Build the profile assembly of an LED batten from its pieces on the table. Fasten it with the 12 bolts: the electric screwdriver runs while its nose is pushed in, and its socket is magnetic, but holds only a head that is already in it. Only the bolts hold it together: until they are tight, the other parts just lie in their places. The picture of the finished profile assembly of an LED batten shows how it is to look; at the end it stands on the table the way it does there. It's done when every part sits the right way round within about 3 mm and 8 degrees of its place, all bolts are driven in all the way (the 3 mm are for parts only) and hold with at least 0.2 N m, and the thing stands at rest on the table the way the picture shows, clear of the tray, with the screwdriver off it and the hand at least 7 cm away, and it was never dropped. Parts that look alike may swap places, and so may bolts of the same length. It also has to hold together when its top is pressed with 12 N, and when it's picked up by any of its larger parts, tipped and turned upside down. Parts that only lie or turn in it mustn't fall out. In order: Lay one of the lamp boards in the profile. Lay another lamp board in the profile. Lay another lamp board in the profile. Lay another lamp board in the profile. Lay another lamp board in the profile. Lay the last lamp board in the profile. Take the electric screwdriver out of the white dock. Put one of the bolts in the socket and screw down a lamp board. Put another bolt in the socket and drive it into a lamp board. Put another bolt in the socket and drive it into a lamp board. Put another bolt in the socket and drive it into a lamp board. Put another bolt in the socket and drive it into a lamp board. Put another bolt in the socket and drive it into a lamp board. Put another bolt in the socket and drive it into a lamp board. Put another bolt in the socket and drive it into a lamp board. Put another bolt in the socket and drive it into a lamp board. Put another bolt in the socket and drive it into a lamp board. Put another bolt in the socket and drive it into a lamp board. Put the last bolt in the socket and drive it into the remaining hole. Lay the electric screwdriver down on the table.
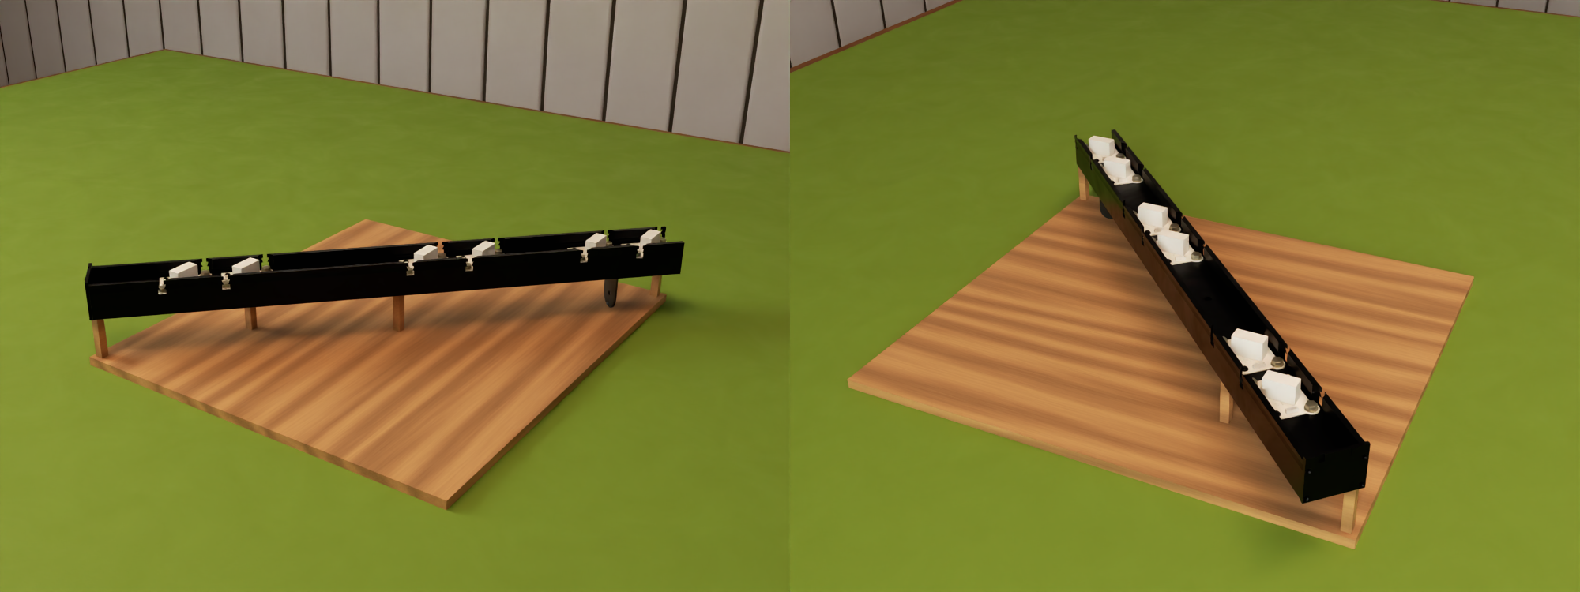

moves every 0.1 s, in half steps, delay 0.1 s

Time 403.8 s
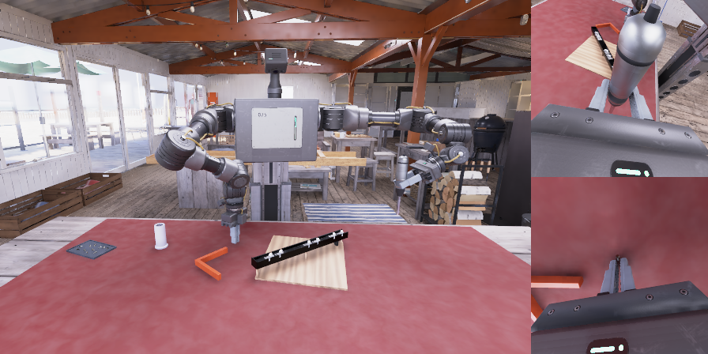C514 R469632514499600500551500586006e428536477 L619572506413548497497500600036e668517571

R497504500
hold
R500500500
hold
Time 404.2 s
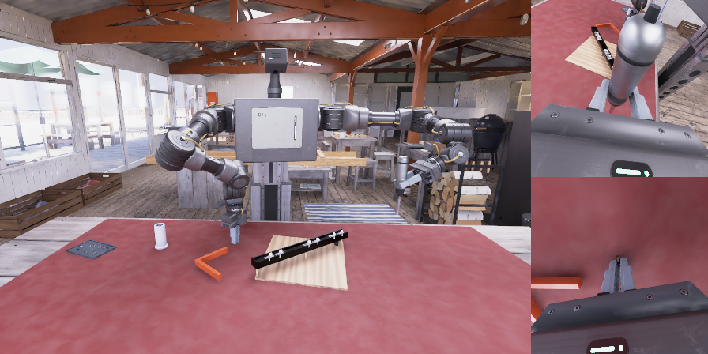C514 R469633514499600500551500586006e427536478 L619572506413548497497500600036e668517571

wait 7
R500500500500500500494
hold
hold
hold
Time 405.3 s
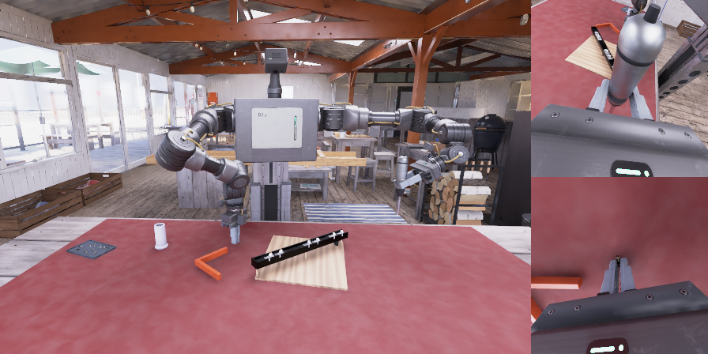C514 R469633514499600500551500586002e428536478 L619572506413548497497500600036e668517571

hold
hold
hold
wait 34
R499500501499496499500 L493498501
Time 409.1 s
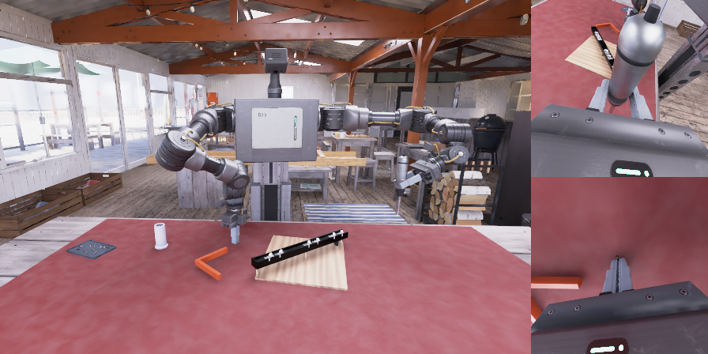C514 R469633514499600500551500586002e428536478 L619572506413548497497500600036e668517571

R499498501499488496500 L480498502
R496496501498476491500 L464498502
R494496503496466487500 L452498506
R494494503492454483500 L435496505
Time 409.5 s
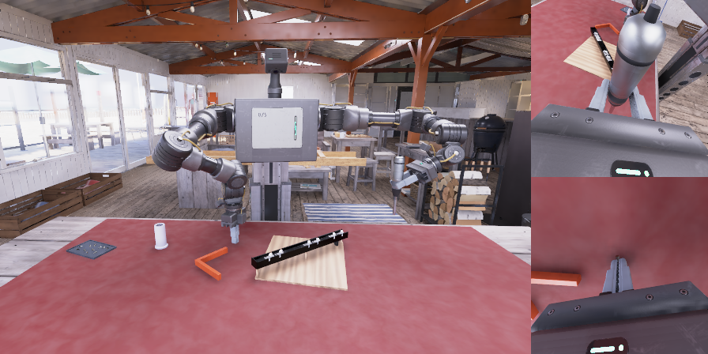C514 R468632514504600499537499593002e422536479 L613572506413549497497500600036e668518572

R496492504490446480500 L419496506
R496490504486440478500 L406498507
R494490503483438478500 L400500509
R494490503480438478500 L399498511
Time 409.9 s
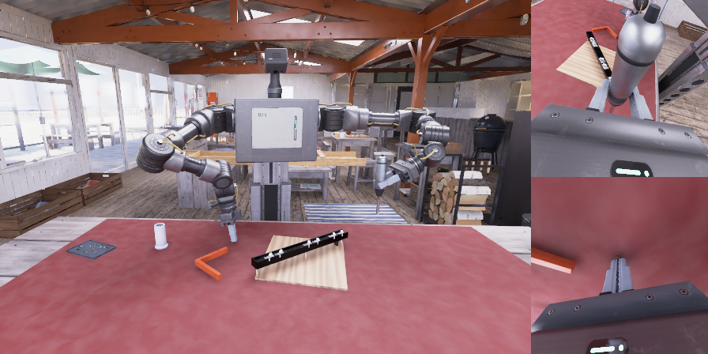C514 R468630515519598495499505600002e404540486 L595572507413549498497500600036e668519573

R494490503477436478500 L398498509
R494490505476438479500 L399498508
R494490505471440480500e399516591 L401498506
R496488504468440480500 L401498506
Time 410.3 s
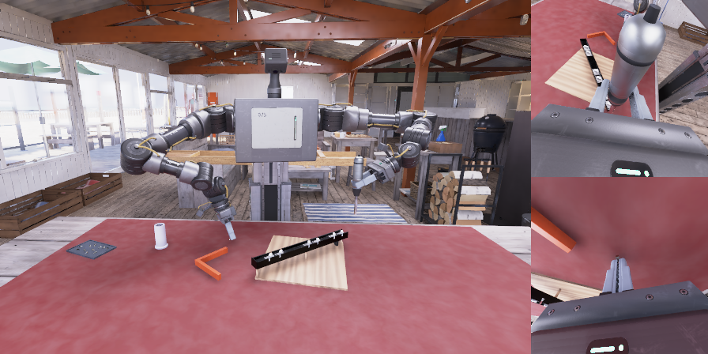C514 R466629516536593491460524588002e383544503 L575572509413549497497500600036e667521567

R494488503467442481500 L402500508e486512440
R494488503466444480500 L400500509
R494488503461444481500 L400498509
R494488503460446482500 L402498508
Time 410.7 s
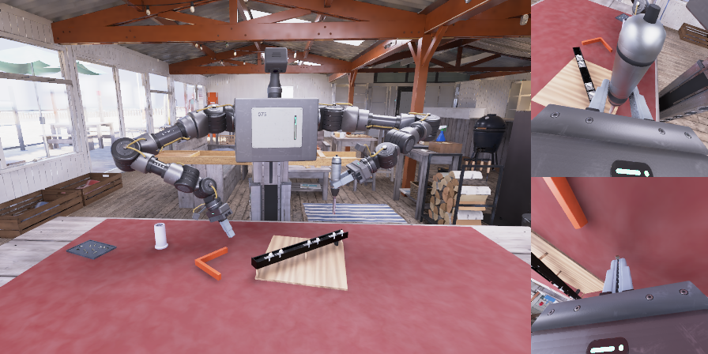C514 R465626516551585487434548558002e369545520 L555573511413549497497500600036e663525553

R494486503458446484500 L401498506e463522412
R496486504455448484500e466490555 L399500505
R494488505453450483500 L399500505
R493486504451452485500 L398496506
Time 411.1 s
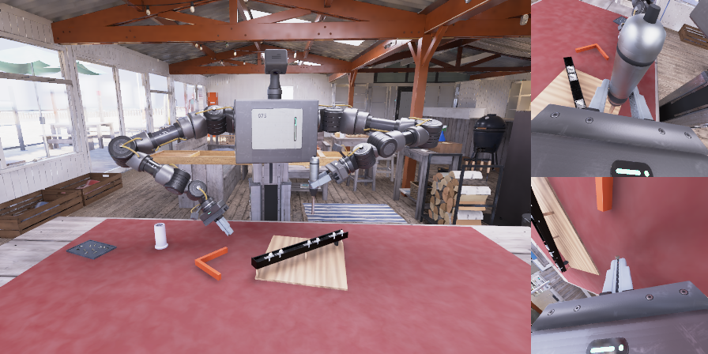C514 R464624517565574484427567515002e362543531 L535573512413549497497500600036e654529535

R493488504450454486500 L400500509
R493486504447456486500 L399498508
R494486505447458486500 L399498508
R494488505444460486500 L398498506
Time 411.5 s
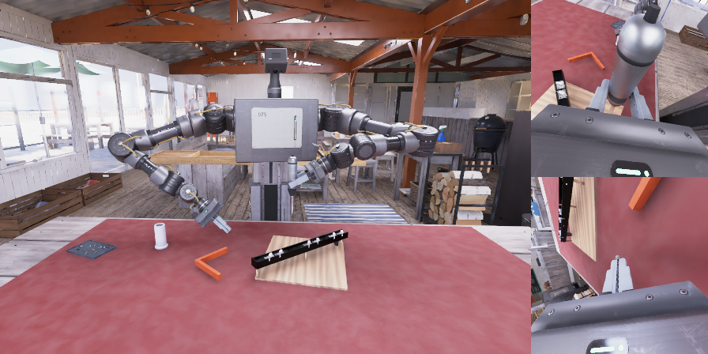C514 R462621517577562481436570469002e358542538 L515573513413549497497500600036e639535517

R494486505443464487500 L398498506
R493488504440466487500 L398498506e390512424
R496486504438468488500e498502507 L399498508
R497488503438470488500 L402500508
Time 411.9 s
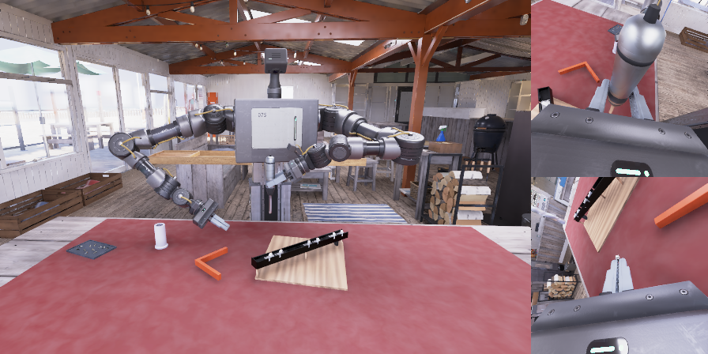C514 R461619518586547479454554430002e357542542 L495573515413549497497500600036e618538502

R500486500437472490500 L400500509
R501490501437476490500 L402502508
R501488501434478490500 L401500506
R508488500444484492500 L413504506500500500500e403504477
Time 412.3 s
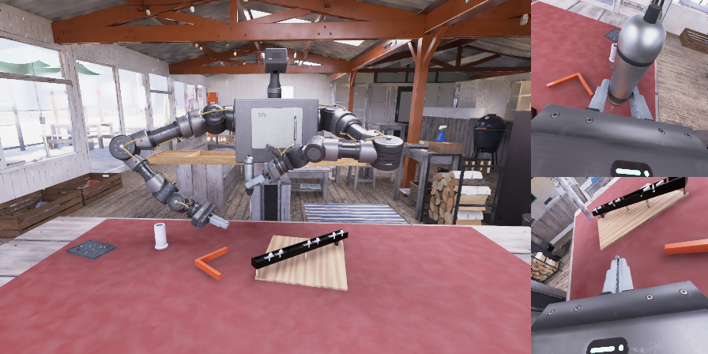C514 R461616518593531478471519406002e358544542 L475574516413549497497500600036e596541495

R518486499458488492500 L429512505
R531490496475494496500 L455522503
R537494493 L480526502
R530498494 L497522503
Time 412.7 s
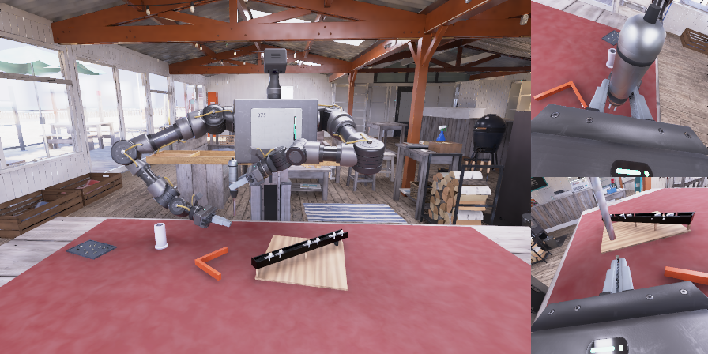C514 R466614517595523477476500403002e360549540 L465578517413549498497500600036e585545494

R514500498
R503500500
hold
hold
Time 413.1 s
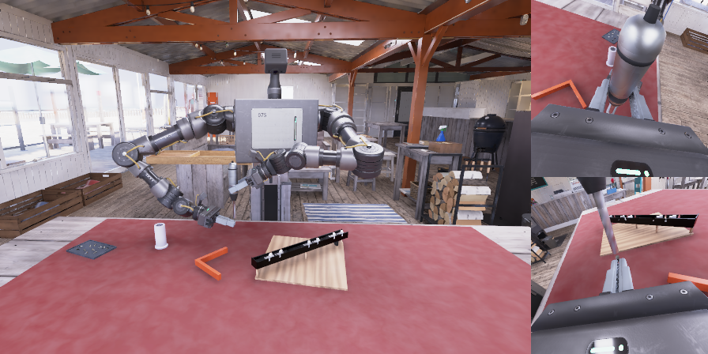C514 R468614517595523477476500403002e361550540 L465579517413549497497500600036e585546494

hold
hold
hold
hold
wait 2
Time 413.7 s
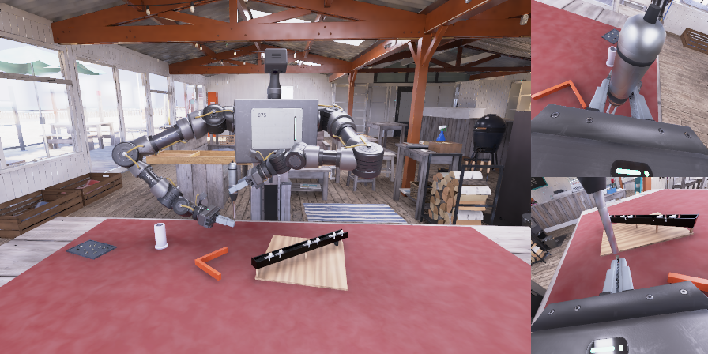C514 R468614517595523477476500403002e361550540 L465579517413549497497500600036e585546494

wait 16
R500496500500498500509
R501492501
R503490500
R501492501500500500509
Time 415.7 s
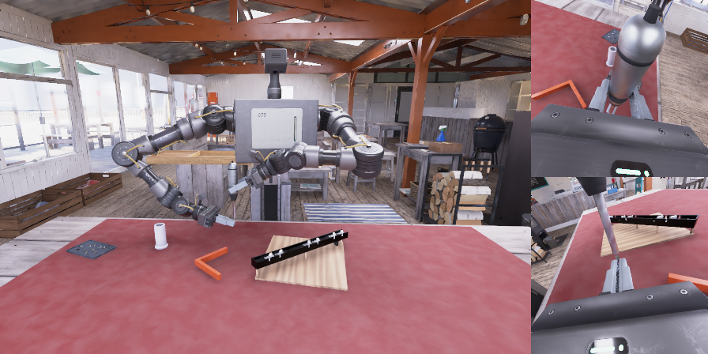C514 R468613517595523478477500403002e360549540 L465579517413549497497500600036e585546494

R500494500
R500496500500500500509
R500496500
R501494501
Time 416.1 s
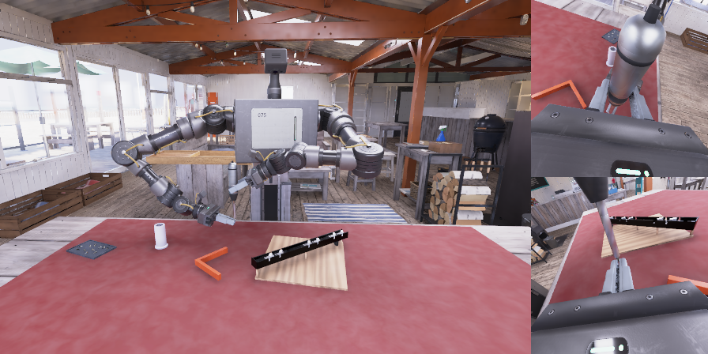C514 R468612517595523478477500403003e360548540 L465579517413549497497500600036e585546494

R501494501
R501494501
R500494500499500499509
R500494500
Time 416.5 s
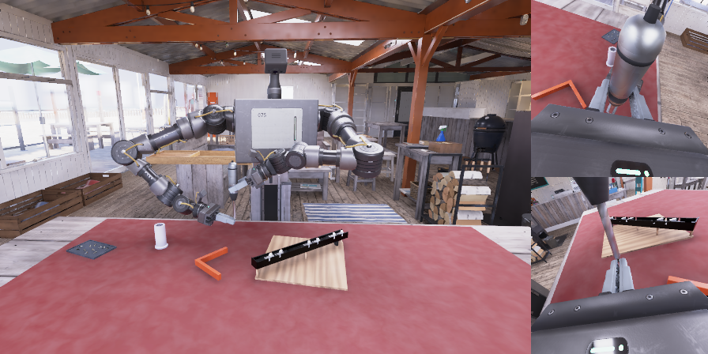C514 R468612517595523478477500403003e360548540 L465579517413549498497500600036e585546494

R501494501
R501494501
R501492501
R501492501
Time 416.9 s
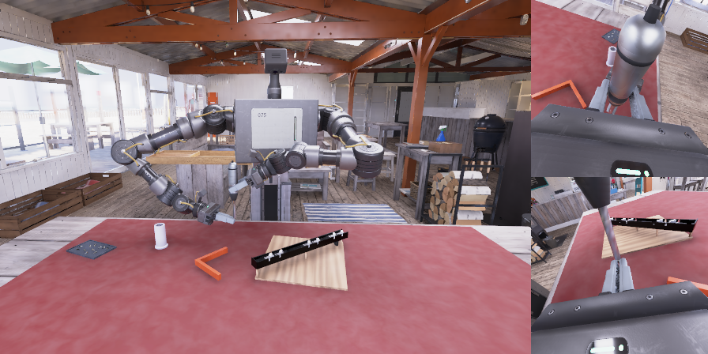C514 R468611517595523477477500403003e359547540 L465579517413549498497500600036e585546494

R503492500
R500500500 L501498501
R500500500
hold
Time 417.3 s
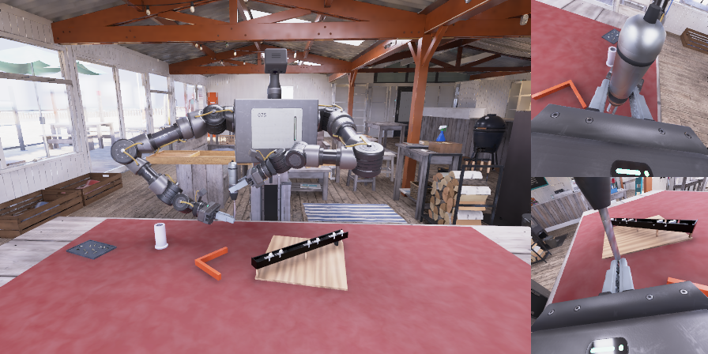C514 R468611517595523478477500403003e359547540 L465579517413549497497500600036e585546494

L500500500
hold
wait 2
R503498500498500491500
R506496500495500480500
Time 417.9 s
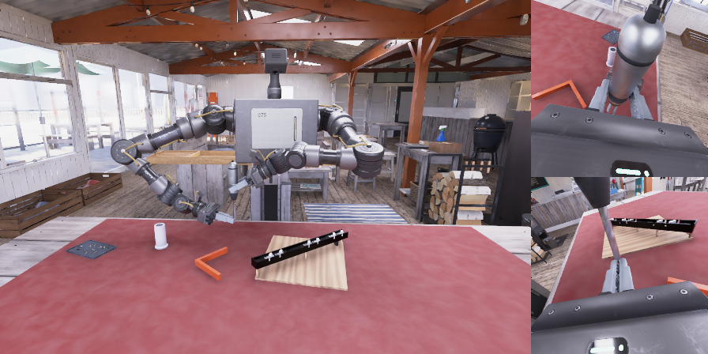C514 R468611517595523477477500403003e360548540 L465579517413549498497500600036e585546494

R506492500494500470500
R504488499493500466500
R501486499493500474500
R501488499495500486500
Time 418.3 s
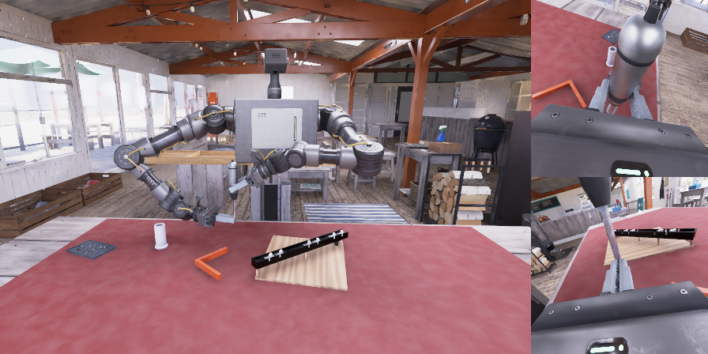C514 R469610517597504477477500403003e363555540 L465578517413549498497500600036e585545494

R503490500
hold
R501498501
R500506500
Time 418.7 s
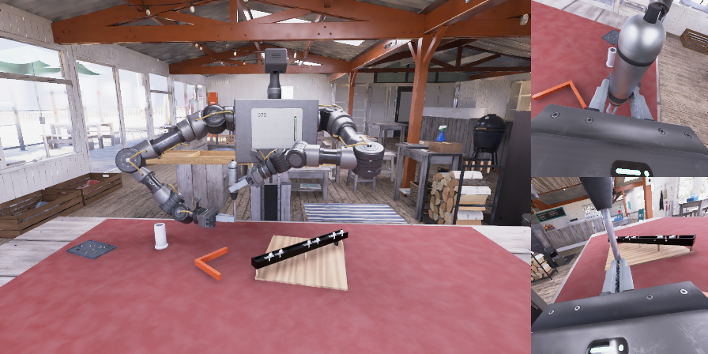C514 R469609517597500477477500403003e363555541 L465578517413548497497500600036e585546494

hold
hold
hold
hold
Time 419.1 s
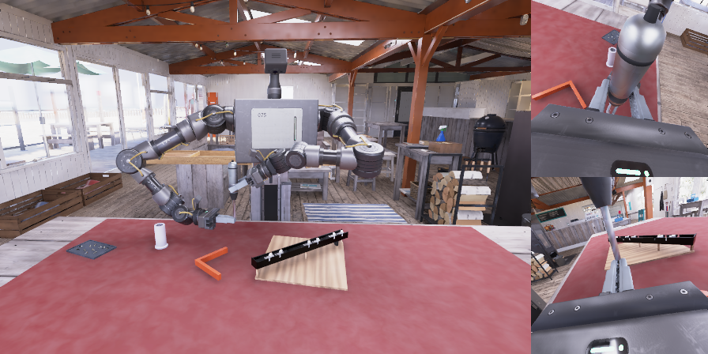C514 R469610517597500477477500403002e363556540 L465579517413548497497500600036e585546494

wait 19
R500498500500500500514
R500498500500500500509 L501498501
L501496501
R493502504 L500484500
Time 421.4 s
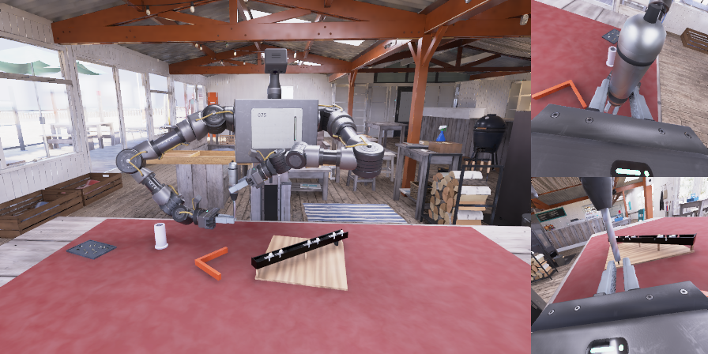C514 R469610517597500477477500403015e363556540 L465579517413549497497500600036e585546494

R483502505 L500478500
R468502510 L500474500
R458500511 L500476503
R467502508 L500482503
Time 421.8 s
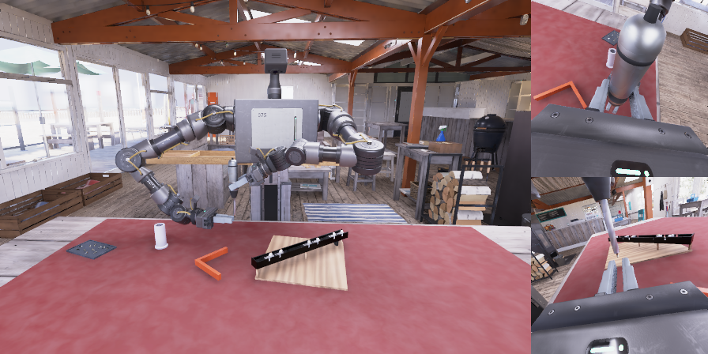C514 R464610518597500477477500403011e361553543 L465575517413549497497500600036e584542493

hold
L501496499
hold
R501498501
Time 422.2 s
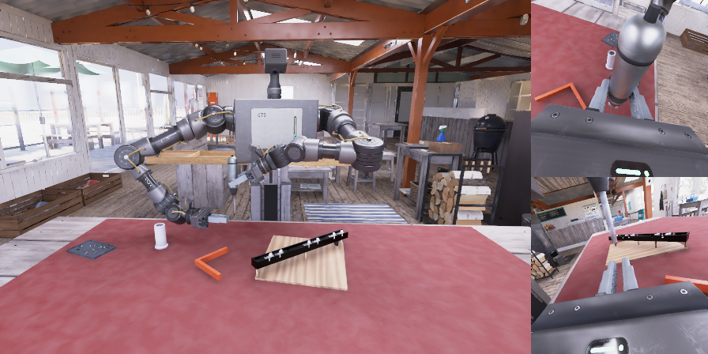C514 R461610519597500477477500403011e361552543 L465574517413549498497500600036e584541492

hold
hold
R500500500
hold
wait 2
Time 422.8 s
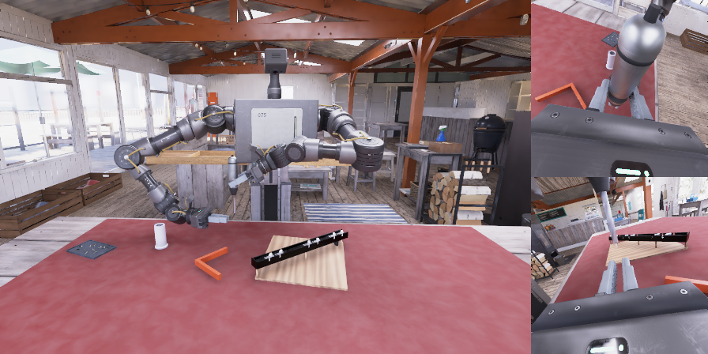C514 R461610519597500477477500403011e360552543 L465574517413549497497500600036e584541492

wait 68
R493498504 L514498501
R484494506501500501500 L531500499
R510488505501500507500 L557500497
R555480496501500510500 L575498497
R593474489502500511500 L591500496
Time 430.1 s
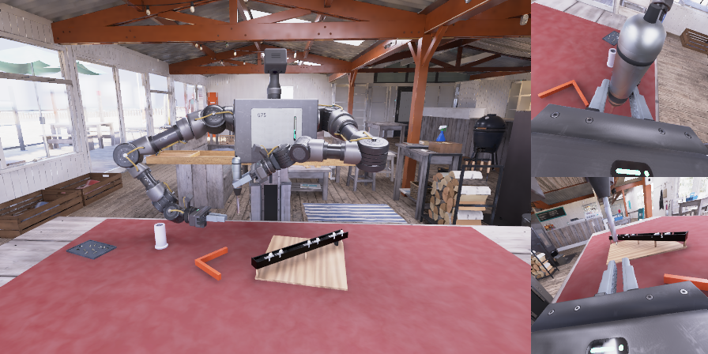C514 R462609519597503477477500403011e360551543 L472574517413549497497500600036e595541494

R606472485504500513500e525526459 L598502495
R608472486503500516500 L599502496
R608472486503500516500 L599502496e612488549
R610474487503500516500 L599502496
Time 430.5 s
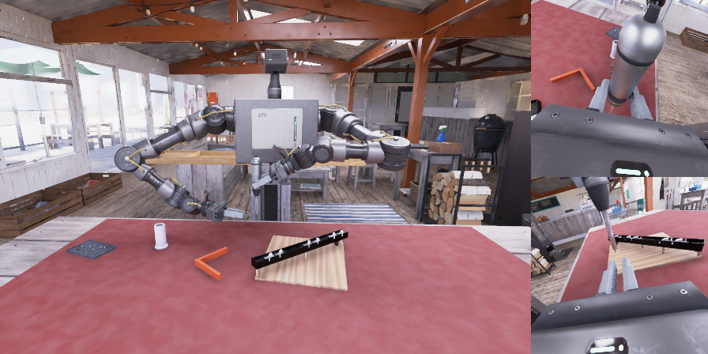C514 R483603516597512477477500403011e366557534 L492574516413549497497500600036e617541502

R608476486502500514500 L601502495
R610480484502500514500 L602504497
R608488486505500514500e589550425 L599504496
R610494487505500514500 L599502496
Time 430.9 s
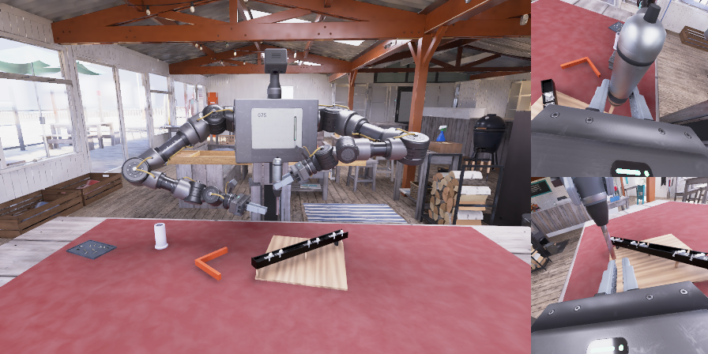C514 R505599513595522477477500403011e381568521 L512575515413549497497500600036e638538517

R610502487503500516500 L599502494e585470588
R611510486502500514500 L601502495
R610516487502500514500 L601500495
R610520487503502516500e625516441 L601500495
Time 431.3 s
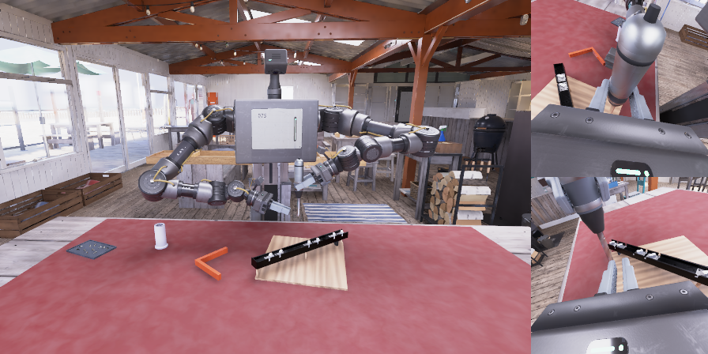C514 R527600510592532478477500403011e403576507 L532576514413549497497500600036e654533536

R610520487503502516500 L599500494
R608522488503500516500 L599502494
R607524487504500513500 L599502494
R603524485504500513500 L594502496
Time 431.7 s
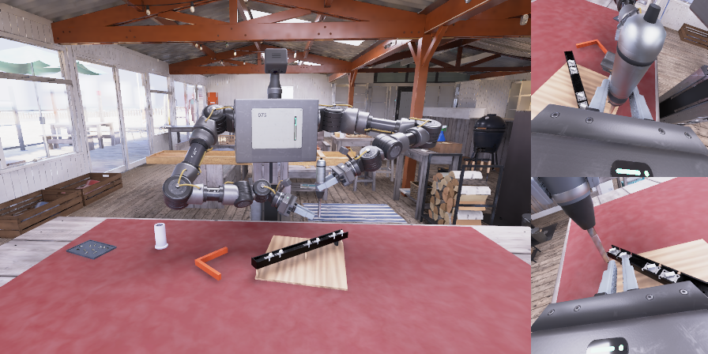C514 R549604507588541479477500403011e429577497 L552576513413549497497500600036e663527554

R594528488504500513500e610482473 L584500497
R577528490501500510500 L567506496
R557530491 L547512495
R537528493 L524518497
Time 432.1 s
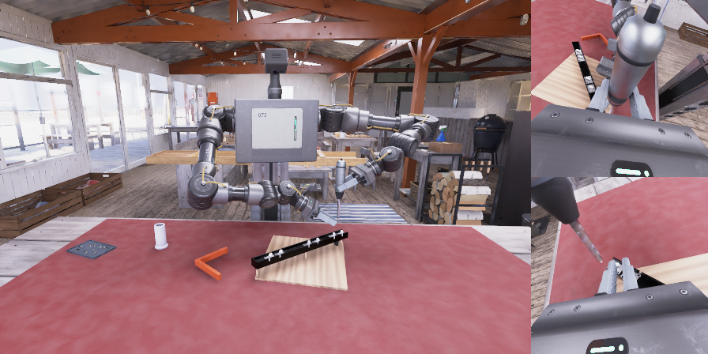C514 R568611505585548479477499403011e447575495 L569578512413548497497500600036e666525564

R523522495 L509518498
R510512496 L501512499
hold
hold
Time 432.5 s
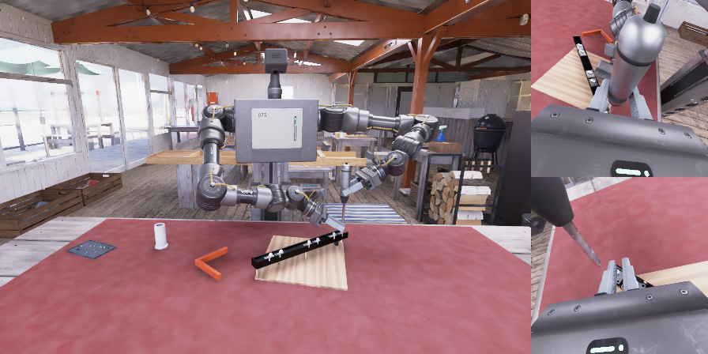C514 R572614504585548479477499403011e450576496 L570580511413549498497500600036e666525564

hold
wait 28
R499502501
R497506503
R497510503
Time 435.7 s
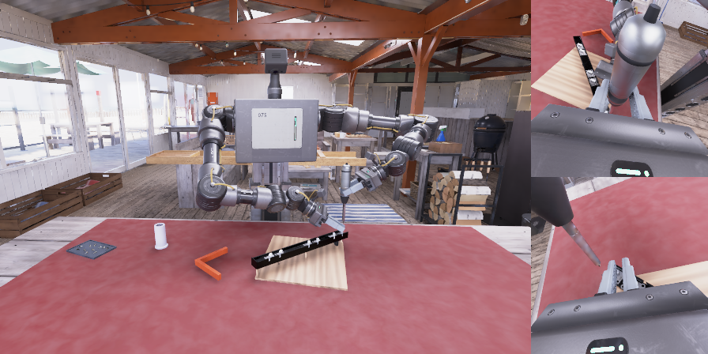C514 R572614504585548479477499403011e450577496 L570580511413549497497500600036e666525564

R499510501
R500510500
R500510500
R500512500
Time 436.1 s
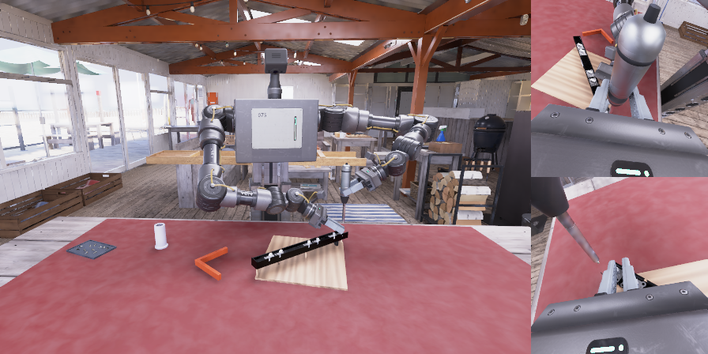C514 R572616504585548479477500403011e450577497 L570580511413549497497500600036e666525564

hold
R497512500
hold
hold
hold
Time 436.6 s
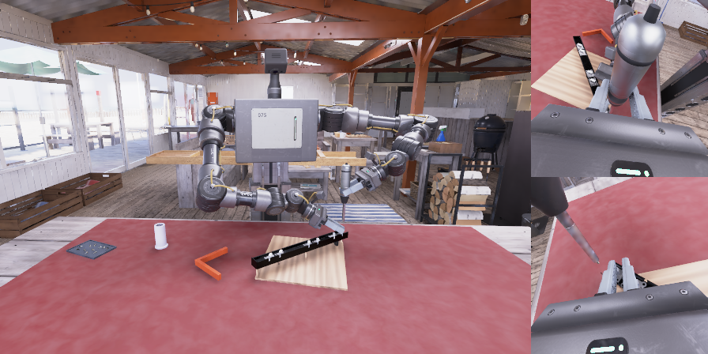C514 R572616504586547479477500403011e450578497 L570580512413549497497500600036e666525564

hold
Re498510507
hold
hold
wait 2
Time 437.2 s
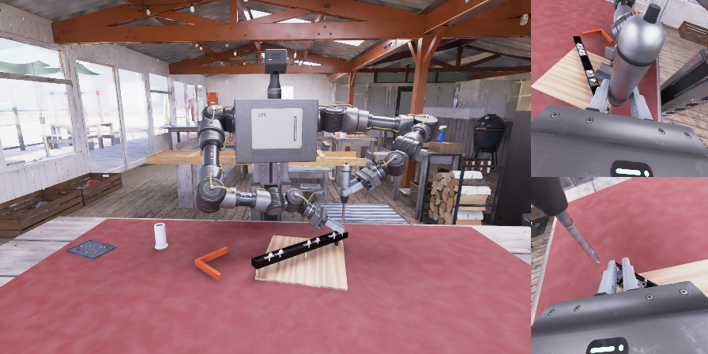C514 R572616504586547479477500403011e449579498 L570580512413549497497500600036e666525564

R499510499
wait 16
L500502500
L500508503497500500500
L498516507494500497500
L495524510492500494500
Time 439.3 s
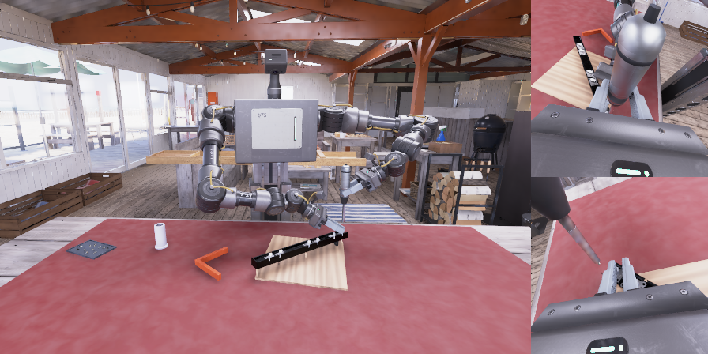C514 R572616504586547479477500403011e450579498 L570582512413549496497502600036e666526564

L495530510490500492500e499502499
L495532510490500495500
L497526506492500497500
hold
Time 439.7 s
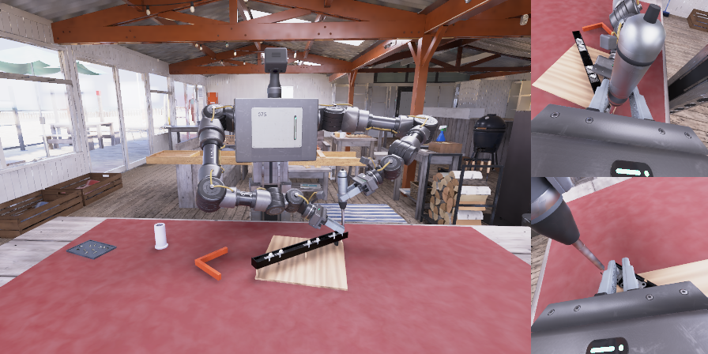C514 R572616504586547479477500403011e450578498 L569588514415552493497508600036e666527564

L500502500
R497512500
L500498500
R497510500
hold
R497512500
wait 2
L500500500
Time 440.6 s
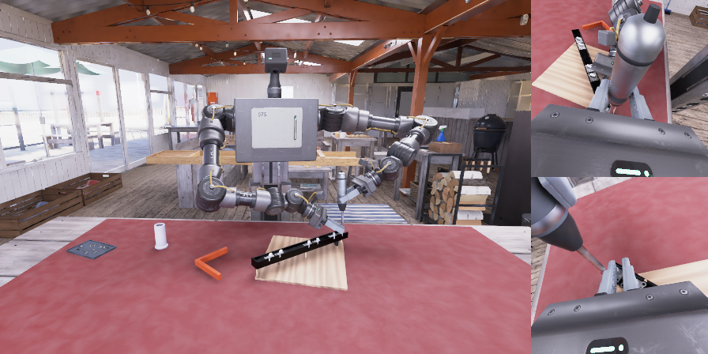C514 R572616504586547479477500403011e449579498 L568589514415553493497509600036e666527564

L500504500
hold
L499502501
L498500504
